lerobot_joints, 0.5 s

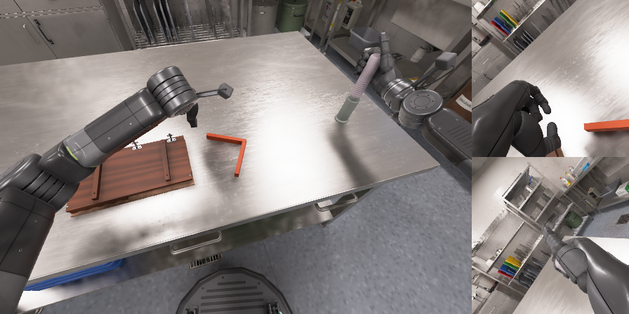R joints 57 64 -47 84 127 0 36, 687 -378 209, 64 77 2, 77 -64 0, 0, tips 65 95 80, 22 57 87, 5 52 83, -12 52 83, -31 67 90. L joints 74 25 -61 102 28 -95 65, 593 88 84, 11 1 -99, -99 -13 -11, 6, tips 17 -32 107, 18 -62 108, 6 -43 74, -10 -40 66, -22 -39 60. Torso joints 179. Base. Camera 157 -7 490, 58 -4 -81, -6 -100 1
{"right_j1.pos": 56.5, "right_j2.pos": 63.9, "right_j3.pos": -47.0, "right_j4.pos": 84.3, "right_j5.pos": 126.9, "right_j6.pos": 0.1, "right_j7.pos": 36.1, "right_grip.pos": 0, "right_thumb_x.pos": 65.3, "right_thumb_y.pos": 95.1, "right_thumb_z.pos": 79.8, "right_index_x.pos": 22.2, "right_index_y.pos": 57.5, "right_index_z.pos": 87.1, "right_middle_x.pos": 4.9, "right_middle_y.pos": 52.3, "right_middle_z.pos": 82.7, "right_ring_x.pos": -12.1, "right_ring_y.pos": 52.5, "right_ring_z.pos": 83.3, "right_little_x.pos": -31.5, "right_little_y.pos": 67.1, "right_little_z.pos": 90.2, "left_j1.pos": 74.2, "left_j2.pos": 24.9, "left_j3.pos": -61.0, "left_j4.pos": 101.6, "left_j5.pos": 28.4, "left_j6.pos": -94.6, "left_j7.pos": 65.3, "left_grip.pos": 6, "left_thumb_x.pos": 17.3, "left_thumb_y.pos": -31.9, "left_thumb_z.pos": 106.7, "left_index_x.pos": 18.3, "left_index_y.pos": -62.0, "left_index_z.pos": 107.8, "left_middle_x.pos": 6.4, "left_middle_y.pos": -43.2, "left_middle_z.pos": 73.8, "left_ring_x.pos": -10.3, "left_ring_y.pos": -40.1, "left_ring_z.pos": 65.9, "left_little_x.pos": -21.7, "left_little_y.pos": -38.6, "left_little_z.pos": 59.8, "t1.pos": 179.3, "forward.pos": 0.0, "left.pos": 0.0, "turn_left.pos": 0.0}

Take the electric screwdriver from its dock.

{"right_j1.pos": 58.3, "right_j2.pos": 64.6, "right_j3.pos": -49.2, "right_j4.pos": 85.2, "right_j5.pos": 127.3, "right_j6.pos": 1.9, "right_j7.pos": 36.5, "right_grip.pos": 0, "right_thumb_x.pos": 63.8, "right_thumb_y.pos": 95.8, "right_thumb_z.pos": 79.9, "right_index_x.pos": 21.9, "right_index_y.pos": 54.3, "right_index_z.pos": 81.6, "right_middle_x.pos": 4.9, "right_middle_y.pos": 51.3, "right_middle_z.pos": 79.7, "right_ring_x.pos": -12.0, "right_ring_y.pos": 49.8, "right_ring_z.pos": 78.4, "right_little_x.pos": -30.8, "right_little_y.pos": 58.4, "right_little_z.pos": 83.1, "left_j1.pos": 74.2, "left_j2.pos": 25.0, "left_j3.pos": -61.0, "left_j4.pos": 101.7, "left_j5.pos": 28.4, "left_j6.pos": -94.6, "left_j7.pos": 65.3, "left_grip.pos": 6, "left_thumb_x.pos": 17.4, "left_thumb_y.pos": -31.2, "left_thumb_z.pos": 107.0, "left_index_x.pos": 18.3, "left_index_y.pos": -61.9, "left_index_z.pos": 107.7, "left_middle_x.pos": 6.4, "left_middle_y.pos": -43.5, "left_middle_z.pos": 73.4, "left_ring_x.pos": -10.4, "left_ring_y.pos": -40.8, "left_ring_z.pos": 65.1, "left_little_x.pos": -21.5, "left_little_y.pos": -38.6, "left_little_z.pos": 59.8, "t1.pos": 179.3, "forward.pos": -0.1, "left.pos": 0.1, "turn_left.pos": 0.0}
